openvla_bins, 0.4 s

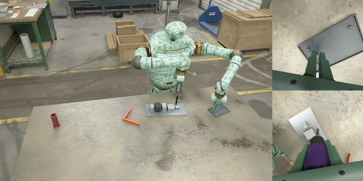R 294 -17 1434, -1 81 59, -20 58 -79, 37. L 613 138 1600, -1 80 60, 96 18 -21, 7. Base. Camera 1090, 1 -80 -59

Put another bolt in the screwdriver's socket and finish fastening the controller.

146 145 172 127 151 146 47 128 128 128 128 128 128 20 128 128 128
